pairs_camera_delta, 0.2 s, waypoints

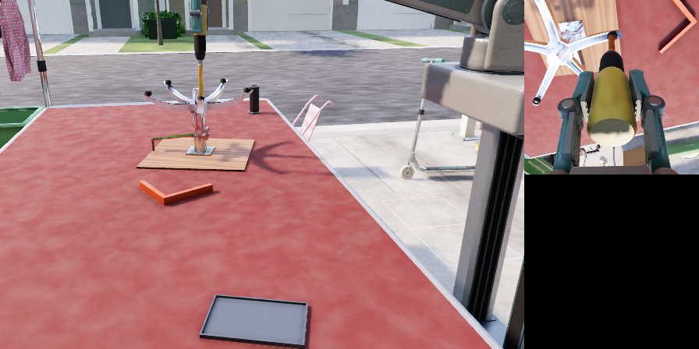R -152 -365 1150, -1 92 39, -17 39 -91, 34. Base. Camera 456, 0 -93 -36

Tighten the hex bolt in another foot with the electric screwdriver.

position x=-1 y=+2 z=-2 rotation rx=-0.6 ry=-0.1 rz=+0.1 grip=-15 | base forward=+0 left=+0 turn_left=+0.0
